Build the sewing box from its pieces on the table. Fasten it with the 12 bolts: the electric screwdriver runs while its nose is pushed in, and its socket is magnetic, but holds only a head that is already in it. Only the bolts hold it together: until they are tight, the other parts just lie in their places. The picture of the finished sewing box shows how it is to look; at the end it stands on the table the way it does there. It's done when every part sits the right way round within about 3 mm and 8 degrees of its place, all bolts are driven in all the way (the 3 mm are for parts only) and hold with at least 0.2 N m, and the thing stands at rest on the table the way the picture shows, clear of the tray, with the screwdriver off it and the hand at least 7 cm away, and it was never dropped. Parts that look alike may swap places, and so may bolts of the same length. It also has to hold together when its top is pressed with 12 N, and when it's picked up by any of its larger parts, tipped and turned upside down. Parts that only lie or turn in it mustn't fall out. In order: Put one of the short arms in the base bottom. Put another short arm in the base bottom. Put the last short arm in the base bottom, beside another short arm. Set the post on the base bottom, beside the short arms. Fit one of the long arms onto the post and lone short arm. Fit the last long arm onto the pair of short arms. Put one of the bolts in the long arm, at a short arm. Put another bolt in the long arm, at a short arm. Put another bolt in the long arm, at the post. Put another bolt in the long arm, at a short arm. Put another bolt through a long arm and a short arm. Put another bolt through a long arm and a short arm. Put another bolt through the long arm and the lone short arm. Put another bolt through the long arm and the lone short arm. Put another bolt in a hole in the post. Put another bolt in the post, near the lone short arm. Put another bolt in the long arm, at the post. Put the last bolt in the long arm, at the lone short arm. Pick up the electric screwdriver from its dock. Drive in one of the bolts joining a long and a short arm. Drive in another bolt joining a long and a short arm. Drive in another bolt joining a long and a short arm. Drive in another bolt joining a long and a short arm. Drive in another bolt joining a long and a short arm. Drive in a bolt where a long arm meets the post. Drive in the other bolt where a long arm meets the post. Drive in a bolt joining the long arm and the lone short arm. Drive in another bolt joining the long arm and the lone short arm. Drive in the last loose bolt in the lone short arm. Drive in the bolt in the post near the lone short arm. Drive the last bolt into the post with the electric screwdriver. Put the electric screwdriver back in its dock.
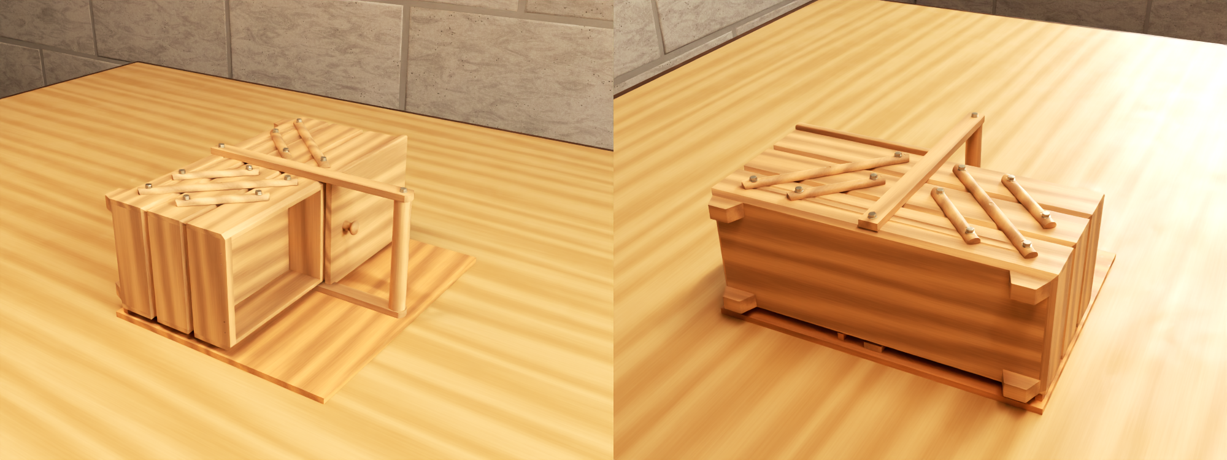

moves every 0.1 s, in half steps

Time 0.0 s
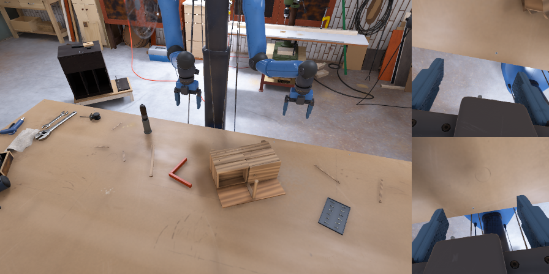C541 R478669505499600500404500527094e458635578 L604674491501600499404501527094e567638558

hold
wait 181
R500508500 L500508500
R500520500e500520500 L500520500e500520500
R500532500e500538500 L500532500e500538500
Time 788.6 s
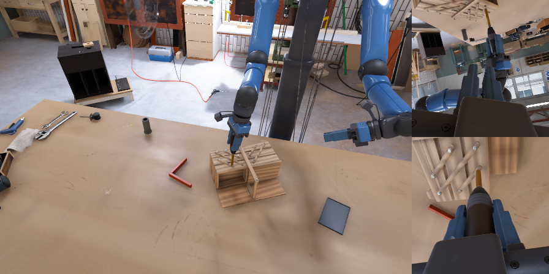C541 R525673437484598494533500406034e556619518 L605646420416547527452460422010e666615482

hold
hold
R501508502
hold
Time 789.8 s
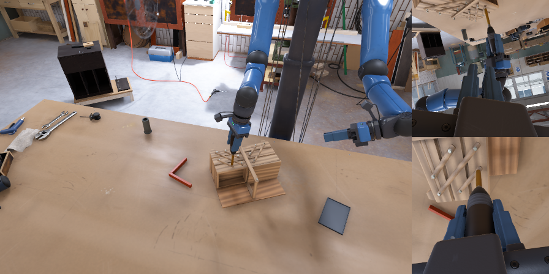C541 R525674437484599494533500406034e556619517 L605646420416547527452460422010e666615482

R501508502
hold
R501508502
hold
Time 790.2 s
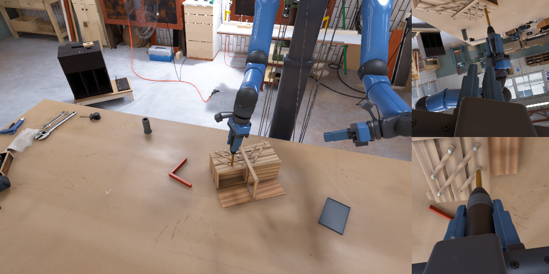C541 R525674437484599494533500406034e556619517 L605646420416547527452460422010e666615482

hold
R501508502
R501510502
hold
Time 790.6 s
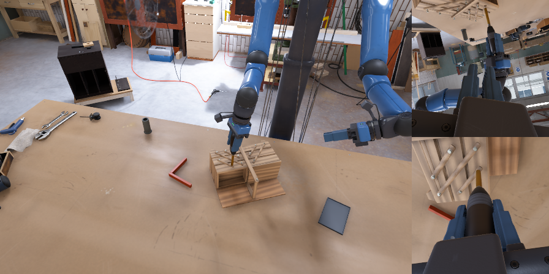C541 R525674437484599494533500406034e556619517 L605646420416547527452460422010e666615482

hold
hold
hold
R500508500
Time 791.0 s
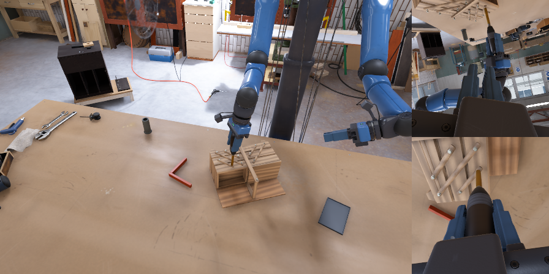C541 R525674437484599494533500406034e556619517 L605646420416547527452460422010e666615482

R501510502
hold
hold
hold
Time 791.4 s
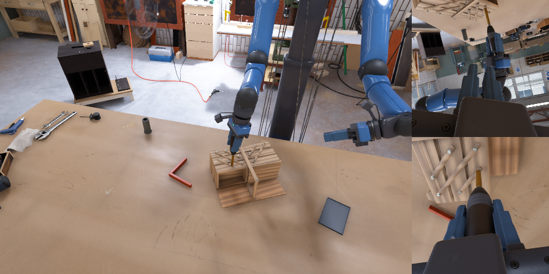C541 R525674437484599494533500406034e556619517 L605646420416547527452460422010e666615482

hold
hold
hold
hold
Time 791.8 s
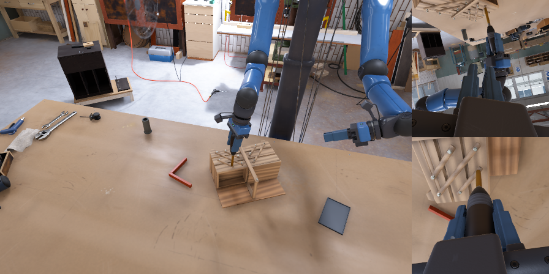C541 R525675437484599494533500406033e556619517 L605646420416547527452460422010e666615482

hold
hold
hold
hold
hold
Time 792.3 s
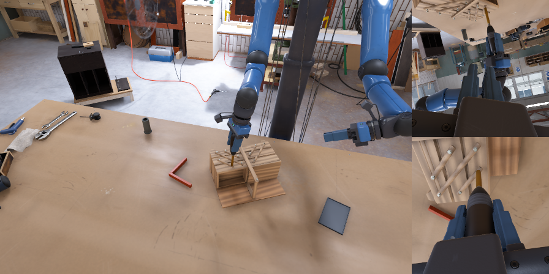C541 R525675437484599494533500406034e556619517 L605646420416547527452460422010e666615482

hold
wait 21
R501498502
R499484503
R508478514
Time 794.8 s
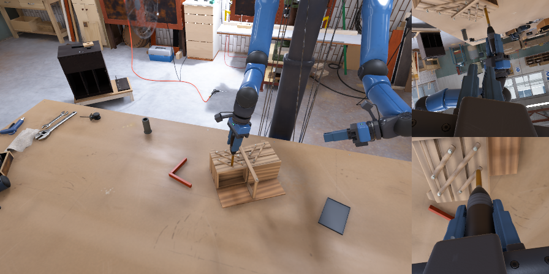C541 R525674437484599494533500406034e556620518 L605646420416547527452460422010e666615482

R523470530
R536476548
R543482558
R538490552
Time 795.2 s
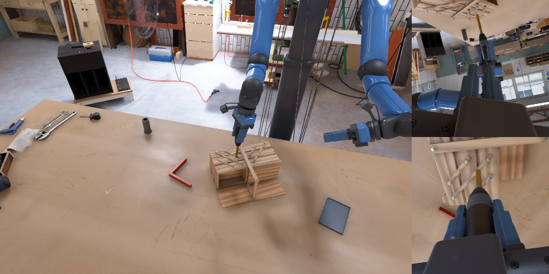C541 R532669446484599494533500406034e560626526 L605646420416547527452460422010e666615482

R525494535
R512496519
hold
hold
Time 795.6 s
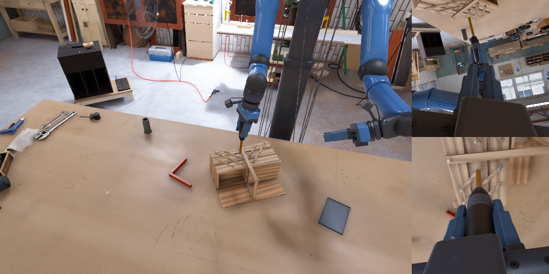C541 R535668452484599495533500406034e562629531 L605646420416547527452460422010e666615482

hold
hold
hold
hold
